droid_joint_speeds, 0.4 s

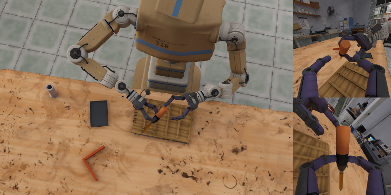R joints 76 45 -89 115 -7 -12 124, 477 -29 167, 48 84 -26, 73 -22 64, 23, tips 0 -20 130, 0 20 130. L joints 21 22 -21 126 -42 -24 139, 436 27 186, 57 -82 -9, -82 -57 -1, 58, tips 0 38 146, 0 -37 146. Torso joints 387. Base. Camera 995 -35 1742, -37 -4 -93, -16 99 2

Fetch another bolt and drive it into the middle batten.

[-0.42, -0.33, 0.20, -0.20, 0.42, -0.16, 0.53, 0.93, 0.000, 0.000, 0.000, 0.000, 0.000, 0.000, 0.05, 0.06, 0.13, -0.09, 0.03, 0.18, 0.03, 0.54, 0.000, 0.000, 0.000, 0.000, 0.000, 0.000, 0.000, 0.000, 0.000, 0.000]
